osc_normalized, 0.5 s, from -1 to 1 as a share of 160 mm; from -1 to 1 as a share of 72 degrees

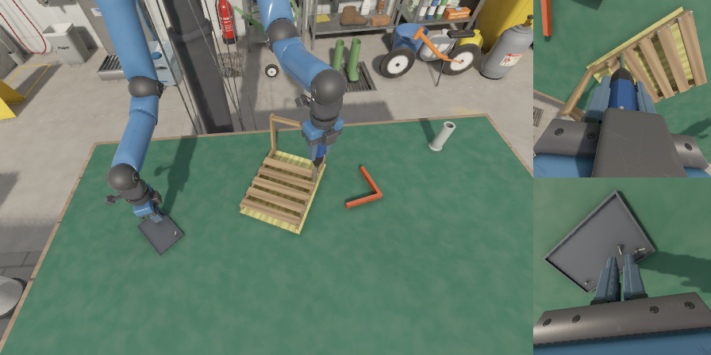R 436 -432 42, 0 1 -100, -97 23 0, 11. L 634 68 221, -2 1 -100, -13 -99 -1, 34. Base. Camera 994 -290 802, -52 26 -81, 53 85 -6

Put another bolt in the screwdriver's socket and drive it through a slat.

[-0.001, 0.002, -0.012, 0.001, 0.001, 0.017, 0.77, 0.000, 0.000, 0.000, 0.000, 0.000, 0.000, 0.51, 0.000, 0.000, 0.000]
